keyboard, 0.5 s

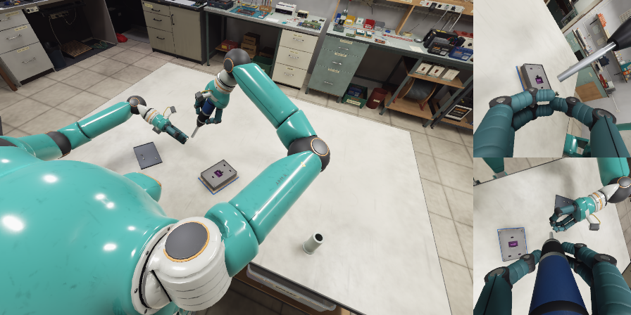R -74 459 597, -41 89 19, -58 -41 70, 27, tips 0 -23 144, 12 21 145, -12 21 146. L -153 606 613, 83 43 -35, 7 -72 -69, 0, tips 0 5 128, 12 -4 130, -12 -5 130. Base. Camera 1530, 6 74 66, 100 -8 0

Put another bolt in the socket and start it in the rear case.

R> x15 L> d5 f2 s2
